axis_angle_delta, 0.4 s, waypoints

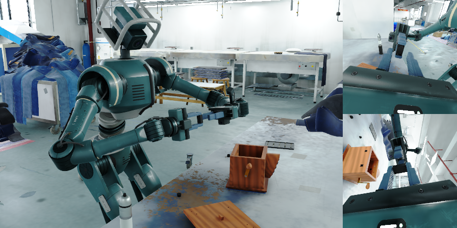R 427 -117 289, 34 94 0, -16 6 98, 31. L 442 -77 289, -34 -94 0, -93 34 -17, 36. Base. Camera 955 -1282 623, -47 85 -24, 88 48 -2

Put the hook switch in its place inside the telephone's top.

right position: 0.0 0.0 0.0; gripper: 2.6
left position: -0.8 -2.1 -0.1; rotation: -0.02 -0.98 0.20 0.2
base: 0.0 0.0 0.0
